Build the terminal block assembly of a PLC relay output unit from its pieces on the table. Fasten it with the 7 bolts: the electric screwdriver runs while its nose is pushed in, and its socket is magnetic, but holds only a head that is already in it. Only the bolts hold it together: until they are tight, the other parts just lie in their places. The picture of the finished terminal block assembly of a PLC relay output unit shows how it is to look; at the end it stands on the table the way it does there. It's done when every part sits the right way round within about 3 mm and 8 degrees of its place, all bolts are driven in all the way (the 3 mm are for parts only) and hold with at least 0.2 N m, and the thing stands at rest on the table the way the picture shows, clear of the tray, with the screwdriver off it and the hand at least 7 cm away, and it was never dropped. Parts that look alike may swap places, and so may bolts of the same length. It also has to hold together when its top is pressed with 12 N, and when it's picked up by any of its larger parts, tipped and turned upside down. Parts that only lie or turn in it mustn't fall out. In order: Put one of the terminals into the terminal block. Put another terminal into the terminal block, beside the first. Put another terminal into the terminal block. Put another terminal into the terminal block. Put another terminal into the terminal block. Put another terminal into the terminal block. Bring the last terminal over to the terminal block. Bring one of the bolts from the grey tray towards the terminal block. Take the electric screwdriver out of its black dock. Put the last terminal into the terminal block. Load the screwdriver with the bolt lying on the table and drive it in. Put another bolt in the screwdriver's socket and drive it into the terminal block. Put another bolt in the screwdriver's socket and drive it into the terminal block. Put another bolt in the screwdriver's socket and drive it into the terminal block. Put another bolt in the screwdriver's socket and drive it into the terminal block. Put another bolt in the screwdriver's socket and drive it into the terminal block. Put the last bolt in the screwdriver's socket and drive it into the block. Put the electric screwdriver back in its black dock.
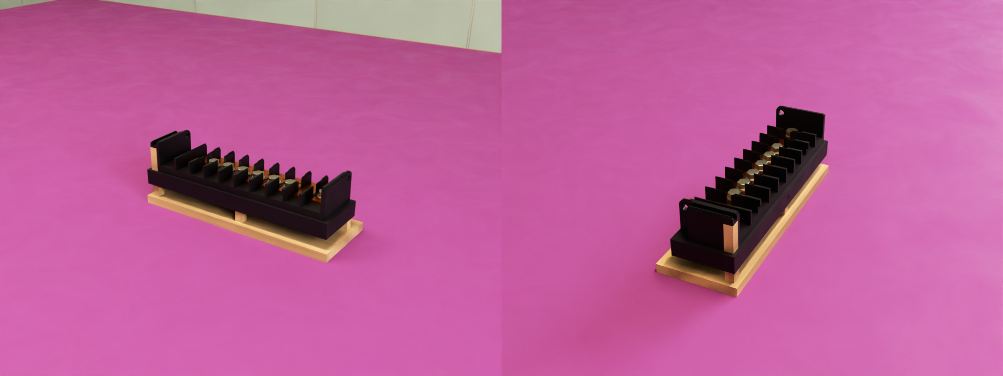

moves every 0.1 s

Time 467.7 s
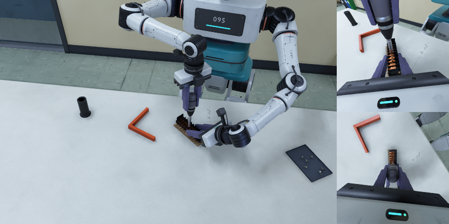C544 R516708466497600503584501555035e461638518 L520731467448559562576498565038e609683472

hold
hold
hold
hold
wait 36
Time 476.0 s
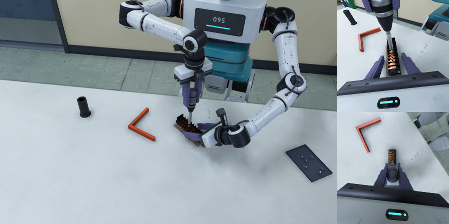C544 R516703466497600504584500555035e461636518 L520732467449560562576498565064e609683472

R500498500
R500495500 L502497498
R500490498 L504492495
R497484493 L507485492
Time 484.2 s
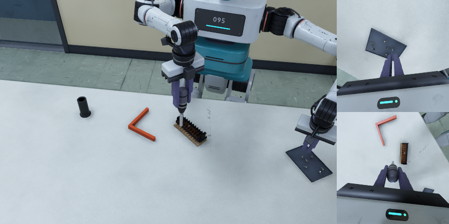C544 R506684446498600504584500555035e476631514 L622729433515596523414502550008e657654482

L499501501
L498504500
L499508500
L500511500500501500500
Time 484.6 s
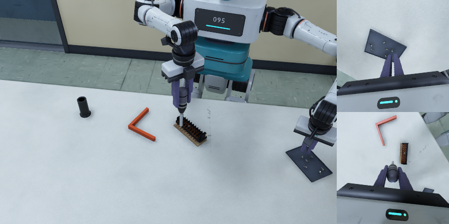C544 R506684446498600504584500555035e476631514 L622731433515596523414502550008e657655482

L501513501
L501512501
L501510501
L501509502
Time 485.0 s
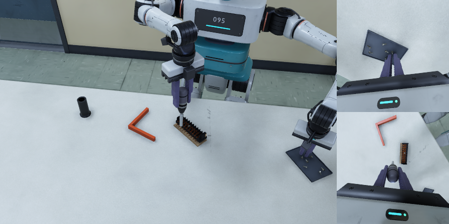C544 R506684446498600504584500555035e476631514 L622736433515596523414501551008e657656482

L501508503
L501507502
L501505501
L501503500
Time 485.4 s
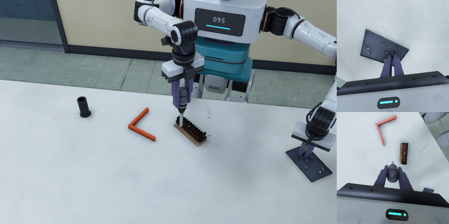C544 R506684446498600504584500555035e476631514 L622739434515596523414501551008e657658482

hold
hold
L500500500500500500492
hold
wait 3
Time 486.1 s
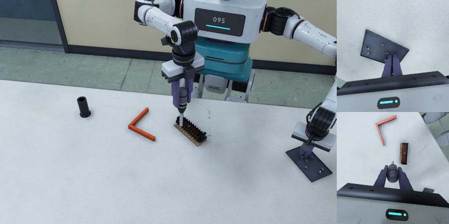C544 R506684446498600504584500555035e476631514 L622739434515596523414501551003e657658482

hold
hold
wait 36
R500500500 L500499500
R500502499 L499496500
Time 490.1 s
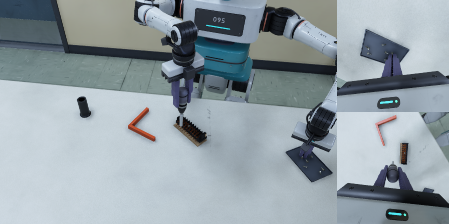C544 R506685446498600504584500555035e476631514 L622739434515596523414501551003e657658482

R500505499 L499491499500501500500
R500507499 L497485497
R500508500 L492480497501502502500
R499508500 L483478499503506505500
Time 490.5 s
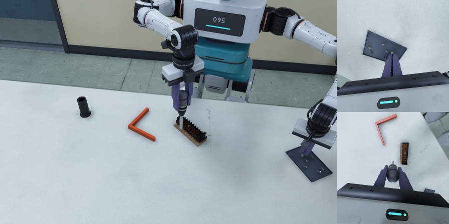C544 R506688445498600504584500555035e475632514 L621733433515596523415500553003e656656482

R499508501 L473481501504510509500
R500506501 L461487502505514514500
R501504500 L452493502505517518500e484500490
R501502500 L447497503505519520500
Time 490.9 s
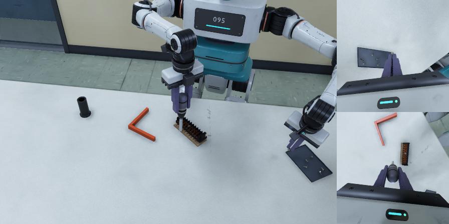C544 R506691445498600504584500555035e474634513 L604726434501596529430480568003e651655478

R500502500 L445499505503520521500
L445501506502520522500
L445501505501519523500
L446502505500519523500
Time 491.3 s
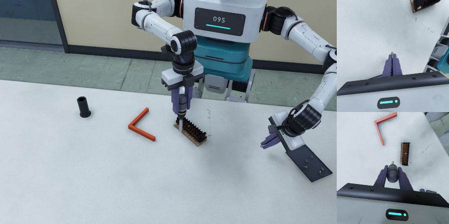C544 R506692445498600504584500555035e473634513 L579725438480591536464459584003e643659474

L446502504499518523500
L446500504498517523500
L447499504496517524500
L447499503495517524500
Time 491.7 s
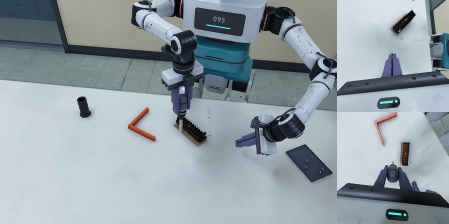C544 R506692445498600504584500555035e473634513 L555724440459581541504456590003e632667471

L447499502495516524500
L447498502494514525500
L448497502492513525500
L448496502491512524500
